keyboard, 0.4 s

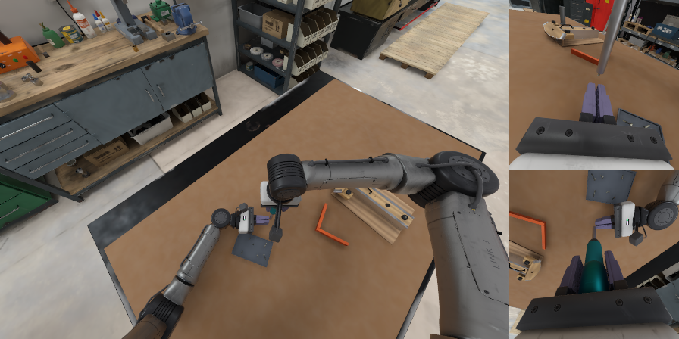R 62 482 162, -1 100 0, -100 -1 -1, 35. L 43 691 164, 99 13 0, 0 0 -100, 3. Base. Head 0 60. Camera 763, 0 87 50, 100 0 0

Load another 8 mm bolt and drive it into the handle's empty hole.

R> x35 L> d5 r2 w1 z4
